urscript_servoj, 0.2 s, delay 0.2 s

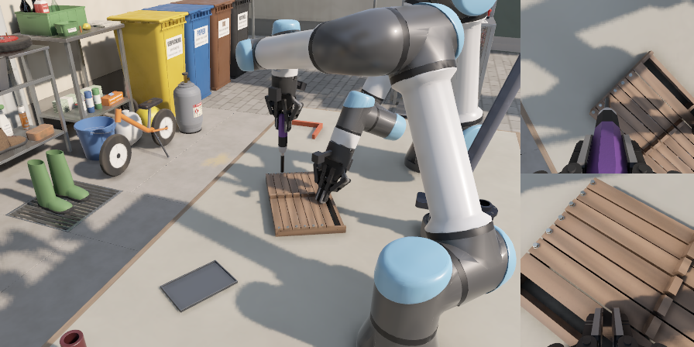R joints 35 11 143 178 80 -23, 322 -19 813, 22 38 -90, 87 -50 1, 9. L joints 42 30 73 103 91 112, 489 -141 961, 2 2 -100, -94 34 -1, 27. Camera 72 1046 1454, 34 -82 -47, -93 -38 -2
servoj([0.6119, 0.1998, 2.4874, 3.1109, 1.3887, -0.4033]) # right
rq_move(228) # right
servoj([0.7364, 0.5251, 1.2775, 1.8032, 1.5965, 1.9608]) # left
rq_move(174) # left

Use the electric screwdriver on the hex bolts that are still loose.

servoj([0.6151, 0.2260, 2.4885, 3.1340, 1.3944, -0.4014]) # right
rq_move(227) # right
servoj([0.7322, 0.5240, 1.2845, 1.8107, 1.5814, 1.9559]) # left
rq_move(204) # left
